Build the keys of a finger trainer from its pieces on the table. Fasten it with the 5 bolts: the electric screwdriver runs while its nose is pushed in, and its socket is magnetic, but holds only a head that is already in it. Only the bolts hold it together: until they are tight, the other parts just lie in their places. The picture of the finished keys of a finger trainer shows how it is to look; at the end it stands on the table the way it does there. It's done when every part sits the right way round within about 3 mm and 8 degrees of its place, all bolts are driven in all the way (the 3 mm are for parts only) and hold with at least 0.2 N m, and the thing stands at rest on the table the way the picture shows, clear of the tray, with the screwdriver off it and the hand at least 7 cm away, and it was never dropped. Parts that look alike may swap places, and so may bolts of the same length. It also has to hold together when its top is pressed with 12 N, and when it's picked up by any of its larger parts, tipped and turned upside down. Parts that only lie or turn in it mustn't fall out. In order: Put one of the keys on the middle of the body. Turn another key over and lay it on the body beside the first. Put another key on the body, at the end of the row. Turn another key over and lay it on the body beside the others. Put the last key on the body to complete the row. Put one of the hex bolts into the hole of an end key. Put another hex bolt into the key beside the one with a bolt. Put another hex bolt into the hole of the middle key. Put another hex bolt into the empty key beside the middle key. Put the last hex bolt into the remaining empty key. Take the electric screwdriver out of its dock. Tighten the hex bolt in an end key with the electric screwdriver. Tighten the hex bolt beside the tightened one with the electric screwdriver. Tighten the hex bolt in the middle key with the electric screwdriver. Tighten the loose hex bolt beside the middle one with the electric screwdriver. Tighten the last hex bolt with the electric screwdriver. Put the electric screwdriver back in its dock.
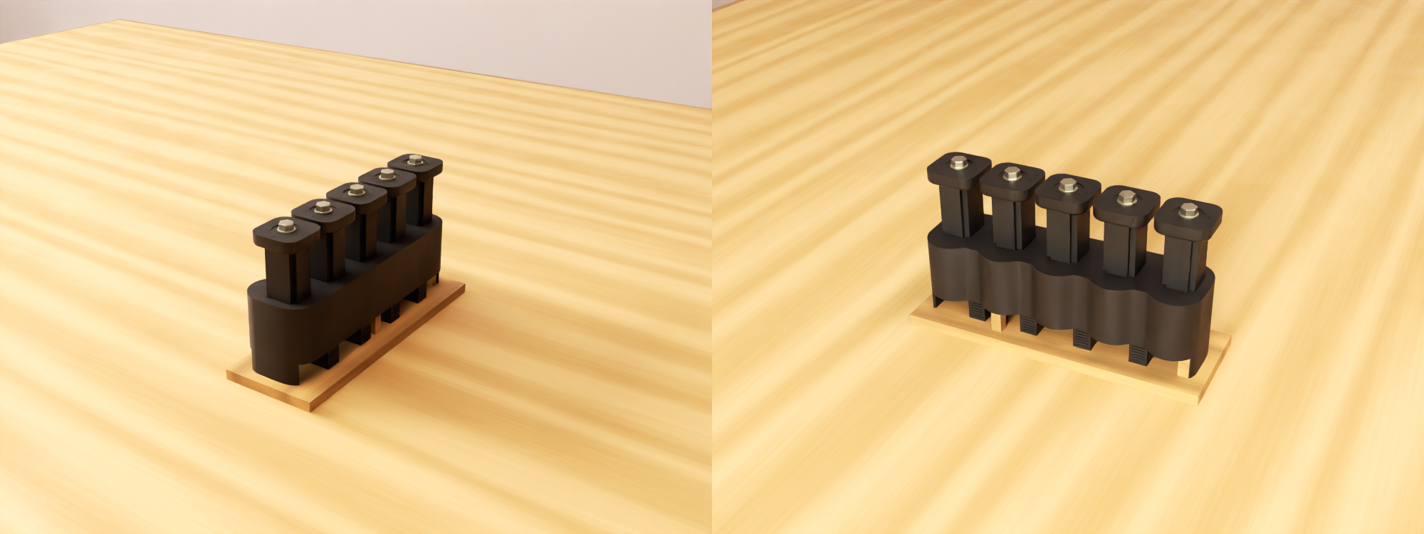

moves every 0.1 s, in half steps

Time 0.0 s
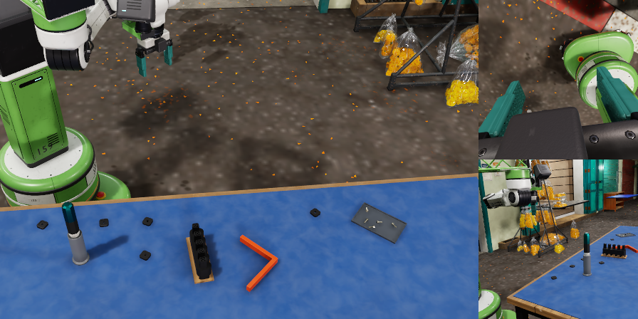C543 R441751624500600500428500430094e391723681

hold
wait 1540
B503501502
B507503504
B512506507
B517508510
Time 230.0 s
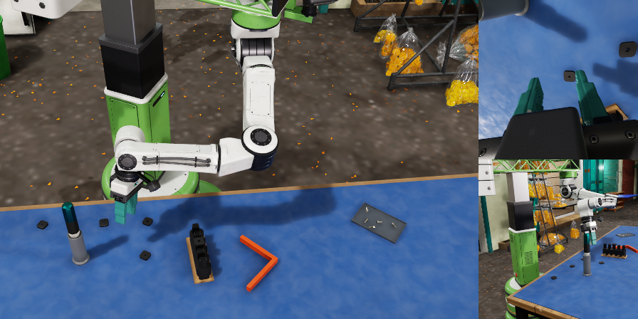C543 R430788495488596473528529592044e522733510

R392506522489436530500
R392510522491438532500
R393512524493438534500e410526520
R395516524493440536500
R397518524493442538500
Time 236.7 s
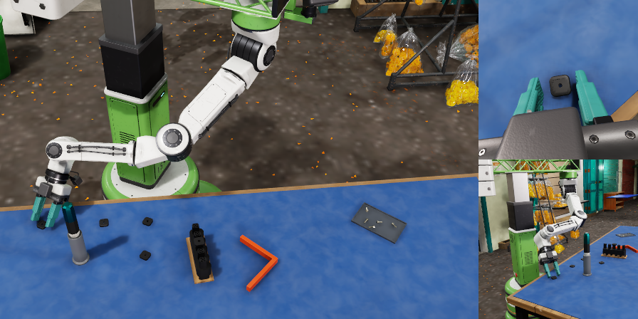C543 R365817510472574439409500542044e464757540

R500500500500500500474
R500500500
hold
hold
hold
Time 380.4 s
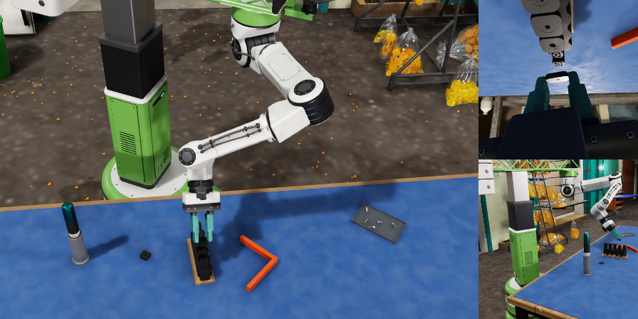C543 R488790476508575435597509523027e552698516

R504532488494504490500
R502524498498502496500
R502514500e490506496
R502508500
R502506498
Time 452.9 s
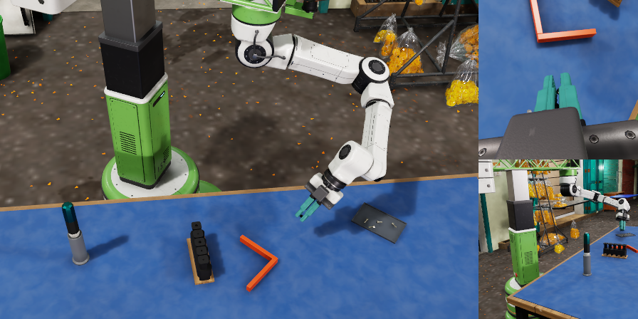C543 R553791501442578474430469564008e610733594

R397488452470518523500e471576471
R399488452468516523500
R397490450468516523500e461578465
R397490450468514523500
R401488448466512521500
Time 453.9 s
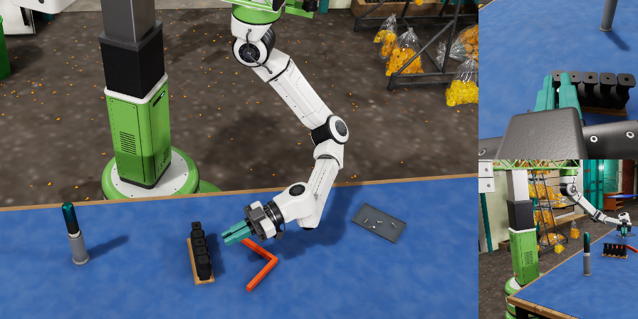C543 R500786474412528461458494590008e581774574

R433504461482502508500
R445506471490500504500
R466512483
R484518492498500502500
R496516496
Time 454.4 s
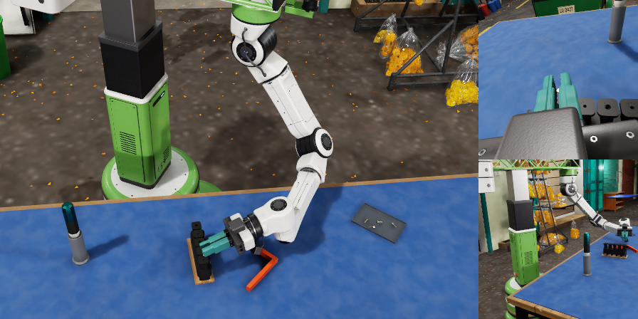C543 R488788468411520460459500591008e571780568

R498510500500500500500
R500506500
R500506502
hold
hold
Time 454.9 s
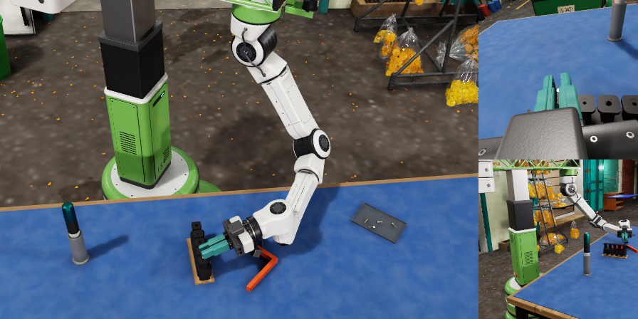C543 R487790468411520460459500591008e570781568

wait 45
R500500500
R502504500
R502508500
R500508500
R500506500
R500504500
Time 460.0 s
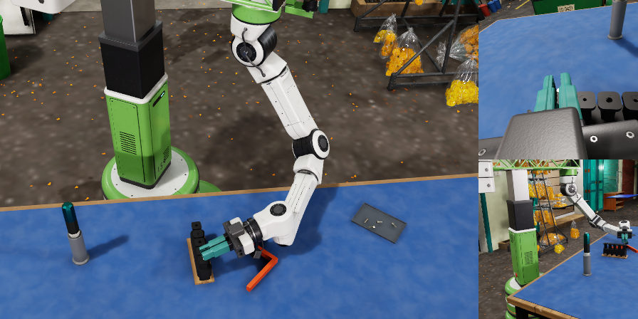C543 R487792468411520460459500591008e569782569

R500502500
R498502500
hold
hold
hold
hold
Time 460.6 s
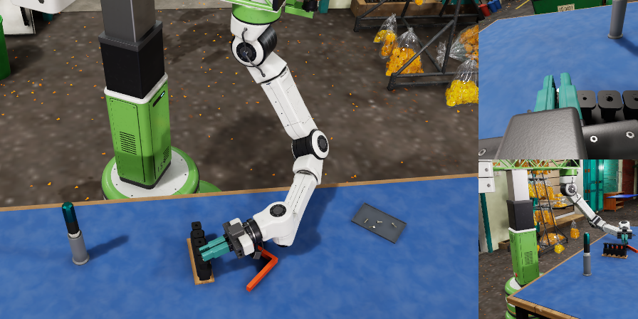C543 R487792468411520460459500591008e569782569

R502500502e508494500
R500500504
hold
R496500500
hold
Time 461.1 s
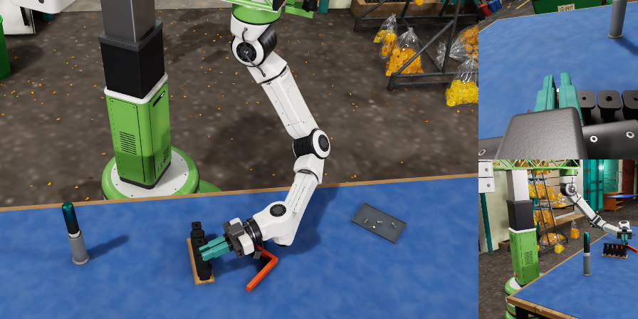C543 R487793468411520460459500591008e569781569

R498502500
hold
hold
hold
hold
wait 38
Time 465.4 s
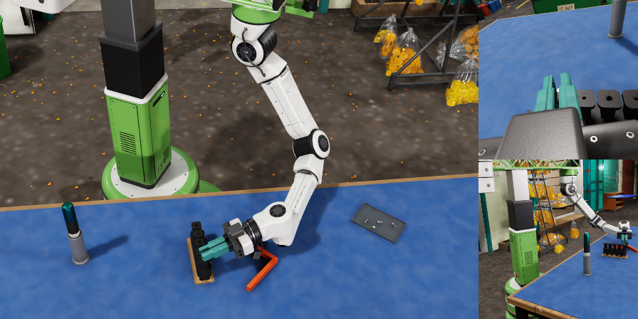C543 R487793468411520460459500591008e569782569

hold
hold
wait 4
R500500500
R500502500
R500504500
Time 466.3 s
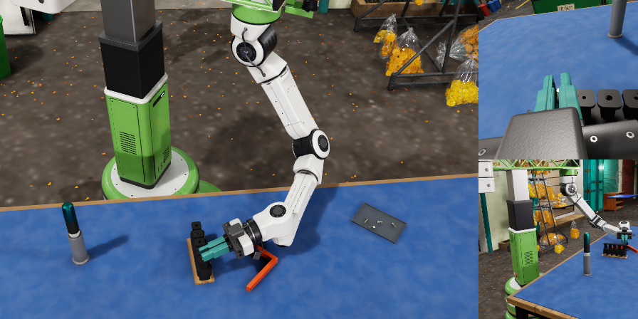C543 R487793468411520460459500591008e569782569

hold
R500502500500500500515
R500502500500500500508
hold
hold
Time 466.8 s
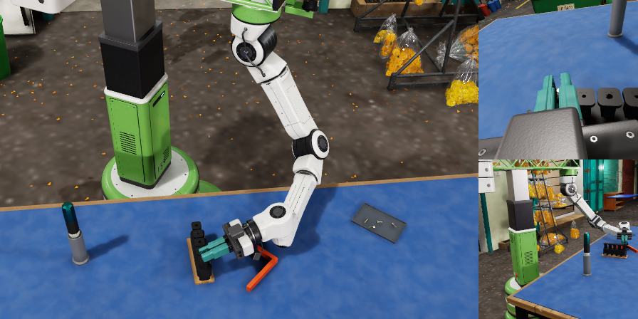C543 R487794468411520460459500591009e569782569

hold
hold
hold
hold
hold
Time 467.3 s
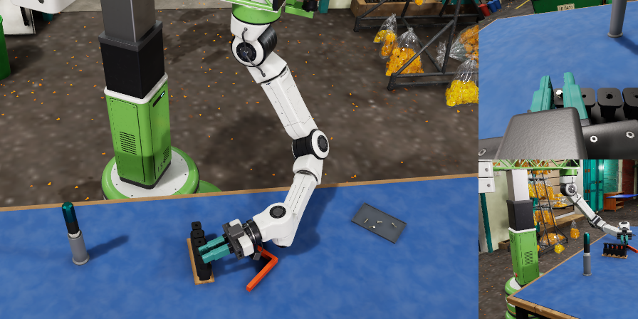C543 R487794468411520460459500591016e569782569

hold
hold
hold
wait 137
R502490502
R504472502
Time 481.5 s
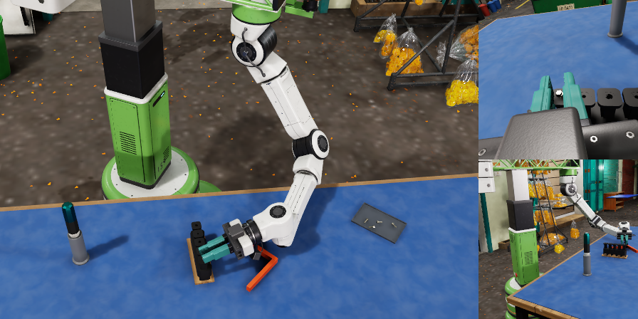C543 R487794468411520460459500591016e569782569

R522464508500500496500
R556470521498502490500
R589486532496504482500e559468537
R601500540491506474500
R601506542491508468500e565454543
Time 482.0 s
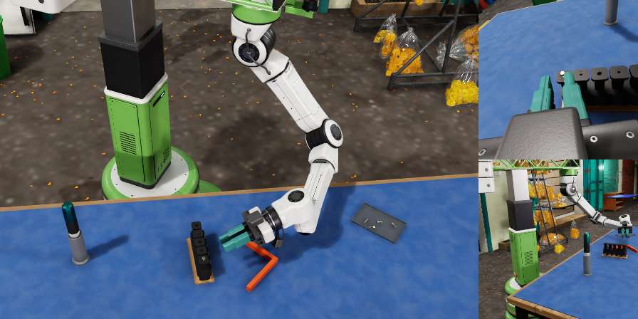C543 R504788474413530461461508592016e581775576

R597508542491510464500
R599508542489512462500e563440535
R601508544489514462500
R605506544491514460500
R605508542493516462500
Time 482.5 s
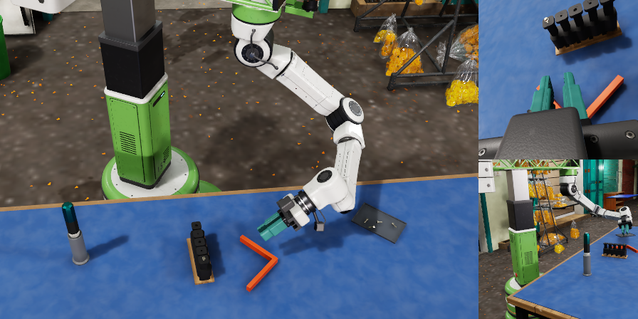C543 R530790485424554465477528593016e596761586

R605508540493518462500e541440527
R605510536495518462500
R605510536495520464500
R605510540497520464500e529446523
R605510542497520464500
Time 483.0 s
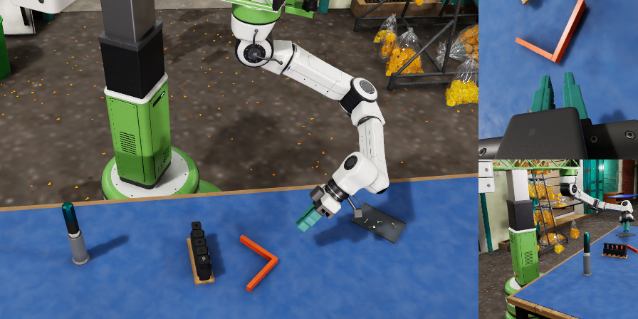C543 R558793496440576473504536593016e605747593

R605510542497522464500
R603514542499524466500e518450520
R603516540501524466500
R603518538503524466500
R601516538503526468500
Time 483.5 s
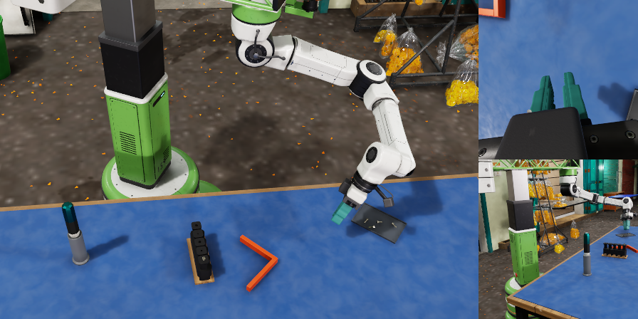C543 R586797506462591483534531589016e609735598

R603516538503526468500e510460508
R605520538505526468500
R607524540507526468500
R605530540509526470500e504476500
R601532538509524472500
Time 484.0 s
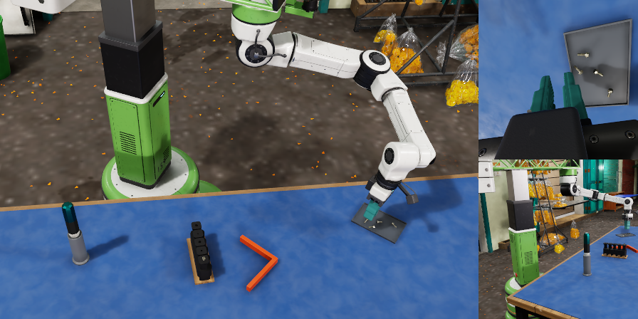C543 R614803517486599494561513578016e611727600

R591532534507520476500
R575536530506516482500
R555540523504510490500
R534540513502504494500
R516532506e498510492
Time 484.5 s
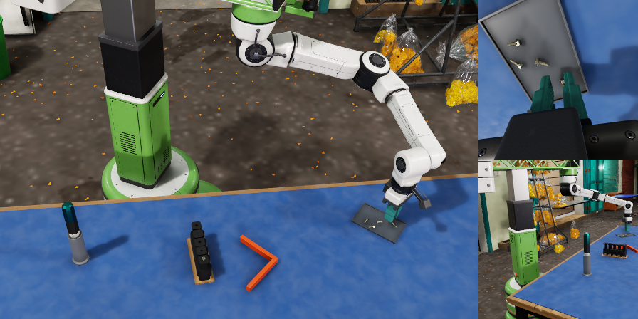C543 R631812523499600500571501570016e611729599

R506522500
hold
R498502500
hold
hold
